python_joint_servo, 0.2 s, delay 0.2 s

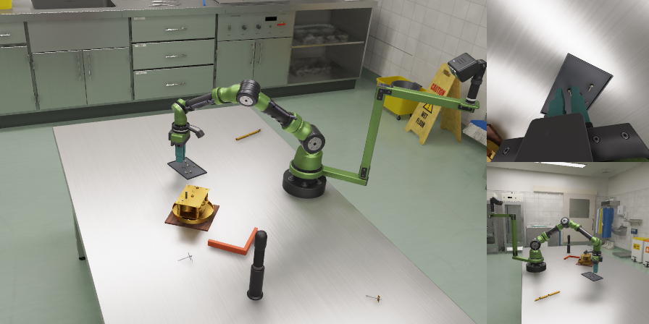R joints 56 50 -38 81 13 71 -37, 97 -495 49, 0 0 -100, -99 -13 0, 14. Camera 1715 333 1079, -82 -28 -50, -36 93 7
arm.servo_j([0.971, 0.867, -0.655, 1.413, 0.227, 1.242, -0.641])
arm.gripper.move(0.014)

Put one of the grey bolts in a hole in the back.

arm.servo_j([0.972, 0.871, -0.648, 1.420, 0.233, 1.225, -0.644])
